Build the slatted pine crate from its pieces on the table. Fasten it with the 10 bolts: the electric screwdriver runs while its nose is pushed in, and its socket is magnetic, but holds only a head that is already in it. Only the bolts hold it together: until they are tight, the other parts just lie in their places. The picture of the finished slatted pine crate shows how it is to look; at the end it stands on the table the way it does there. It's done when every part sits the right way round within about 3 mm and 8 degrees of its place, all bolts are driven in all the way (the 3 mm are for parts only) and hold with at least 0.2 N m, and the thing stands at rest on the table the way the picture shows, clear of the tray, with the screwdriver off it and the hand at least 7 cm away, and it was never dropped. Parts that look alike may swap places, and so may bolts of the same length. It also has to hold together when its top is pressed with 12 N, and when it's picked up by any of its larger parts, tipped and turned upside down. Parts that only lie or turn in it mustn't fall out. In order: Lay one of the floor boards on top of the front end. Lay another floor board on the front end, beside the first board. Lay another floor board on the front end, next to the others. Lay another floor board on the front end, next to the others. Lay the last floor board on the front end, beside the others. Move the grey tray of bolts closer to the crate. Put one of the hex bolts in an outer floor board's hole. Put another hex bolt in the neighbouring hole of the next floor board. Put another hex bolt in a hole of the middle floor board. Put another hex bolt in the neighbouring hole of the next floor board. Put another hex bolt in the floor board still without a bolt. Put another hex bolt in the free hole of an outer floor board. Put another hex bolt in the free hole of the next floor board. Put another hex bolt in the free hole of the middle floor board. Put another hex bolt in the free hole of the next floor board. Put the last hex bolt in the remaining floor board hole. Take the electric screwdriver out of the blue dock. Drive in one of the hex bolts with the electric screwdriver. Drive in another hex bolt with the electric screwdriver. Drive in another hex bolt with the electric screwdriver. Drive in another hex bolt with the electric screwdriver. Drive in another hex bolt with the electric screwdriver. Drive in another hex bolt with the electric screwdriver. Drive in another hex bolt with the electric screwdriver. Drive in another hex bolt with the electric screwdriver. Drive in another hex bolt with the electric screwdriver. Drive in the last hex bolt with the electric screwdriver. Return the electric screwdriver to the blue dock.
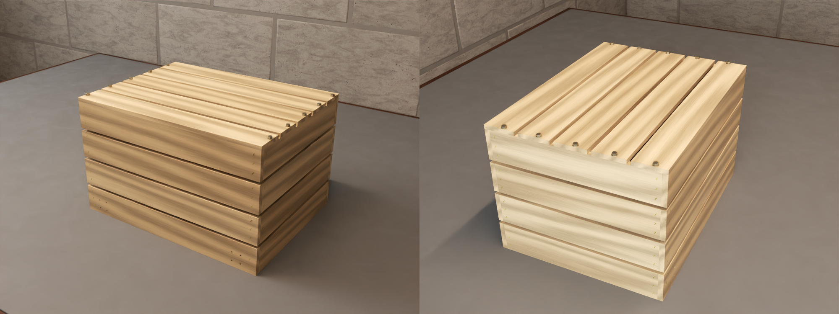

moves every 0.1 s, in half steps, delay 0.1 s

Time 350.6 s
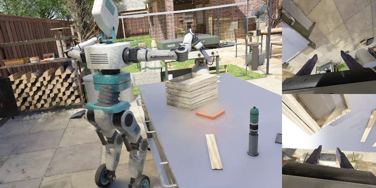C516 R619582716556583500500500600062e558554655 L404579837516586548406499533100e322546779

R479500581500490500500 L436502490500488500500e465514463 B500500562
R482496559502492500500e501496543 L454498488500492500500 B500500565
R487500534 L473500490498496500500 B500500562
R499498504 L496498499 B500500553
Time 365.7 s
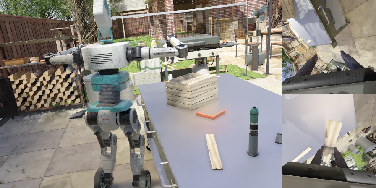C516 R548588788495581558421461548041e561553676 L401581814571565528429566527100e298551746

R406440511519472512500
R408440510520474514500
R408442510520474514500
R416448509517476511500
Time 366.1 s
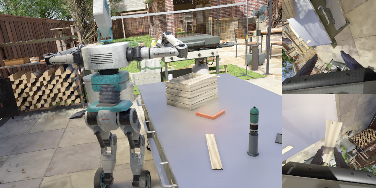C516 R525573790473570566418447522041e561553677 L401581814571565528429565527100e298551746

R428454508514480509500e501496512
R444464506512486508500
R462476504510490506500
R478488503
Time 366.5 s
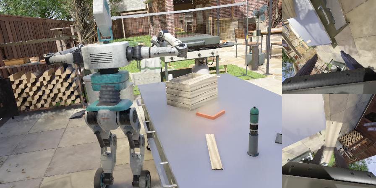C516 R511564791461561568419441506041e561552679 L401581814571565528429566527100e298550746

R492496502502498502500
hold
hold
hold
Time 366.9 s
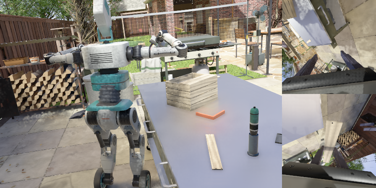C516 R509563791458559569420440502041e561553680 L401581814571565528429565527100e298550746

hold
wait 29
R502500498 L502500502 B500500495
R508500492500502500500 L511500504500502500500 B500500486
R521500483500506500500 L525500503500506500500 B500500475
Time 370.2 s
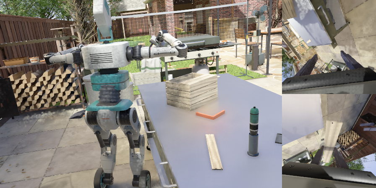C516 R509563791458559569420440503041e561553679 L402581814571565528429566527100e298550747

R529500475500508500500 L535500502500508500500 B500500465
R532500470500508500500 L539500501500508500500 B500500456
R528500469500508500500 L539500501500508500500 B500500447
R526500470500508500500 L539500500500508500500 B500500439
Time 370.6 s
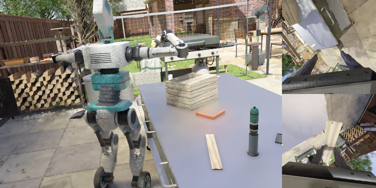C516 R528563773472559576422440518041e557548648 L426581816575565514436566539100e315552771

R523498472500506500500 L534500496500508500500 B500500433
R517500476500506500500 L528498496502506500500 B500500429
R512500479 L523498495502504500500 B500500425
R508500482500504500500 L517500494500504500500 B500500423
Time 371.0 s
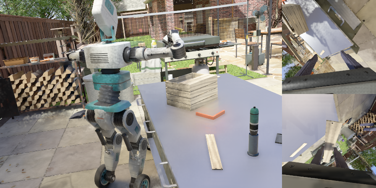C516 R547563742492559581429440537041e541545612 L461581810576565494448566555100e343553796

R505500487 L511500495 B500500423
L505500497 B500500424
L500500500 B500500426
R499500504 L497500503 B500500429
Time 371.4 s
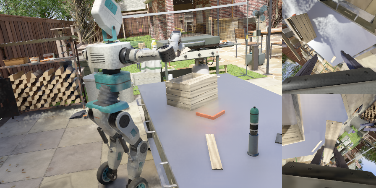C516 R557563712511559580439440552041e525543591 L489581798573565477462566565100e366553809

R498500511500498500500 L491500506500498500500 B500500435
R498500519500496500500 L484500510500496500500 B500500442
R497500525500496500500 L481500515500494500500 B500500449
R499500531500494500500 L478500519500494500500 B500500458
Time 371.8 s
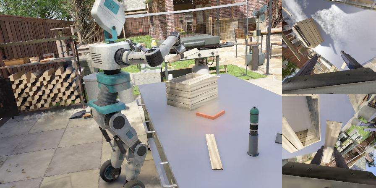C516 R561563687525559577450440562041e506545573 L509581783567565464475566571100e390553818

R500500535500494500500 L476500522500494500500 B500500467
R500498539500492500500 L473500525500492500500 B500500478
R501498541500492500500 L470500529500490500500 B500500488
R500500545500492500500 L470500529500490500500
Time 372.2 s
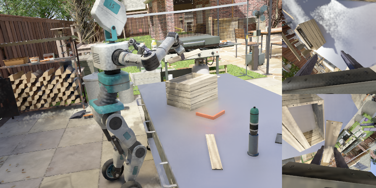C516 R561563680529559575453440565041e504550571 L513581779565565461478565572100e396552820

R500500539500492498500 L475500524500492500500
R500500527500494498500 L482500518
R499500513 L490500508500498500500
R499500504 L497500503
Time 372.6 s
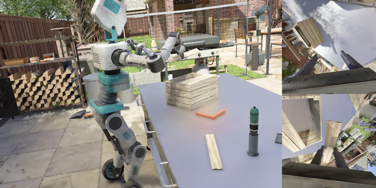C516 R560563687526559576450440563041e510553575 L509581784567565464475565571100e390551819

R500498502
hold
hold
hold
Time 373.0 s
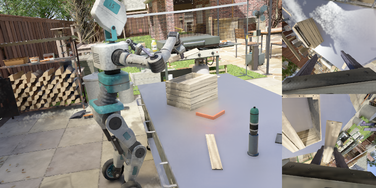C516 R561563687526559577450440563041e510553575 L508581784567565464475565571100e390551819

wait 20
R500502498498500498500 L499500504502500502500
R505512493493500495500 L491498523512496506500
R509524484486498493500 L483496545521490510500
R513538475475498487500 L474494567533484517500
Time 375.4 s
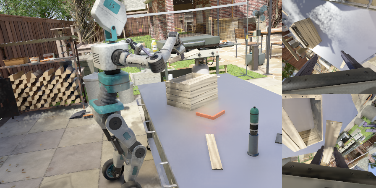C516 R561566686527562573448446566041e510553575 L507580789565570472469558575100e390550819

R515548466467498483500 L466492587544480523500
R516552464465498481500 L462490597548480524500
R516554464463498482500 L462488597546480524500
R516554464463498482500 L466488586540480524500
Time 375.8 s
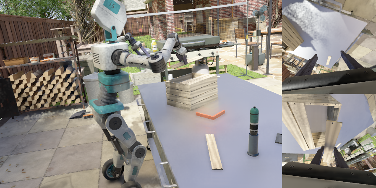C516 R565577678536575556441472576041e512554577 L499578809553584508450524583100e393548819

R519554465464496484500 L471488572533484521500
R515552468470496486500 L477492552526488517500
R511550477477498489500 L485494534519492510500
R505550487486500491500 L491496516510496506500
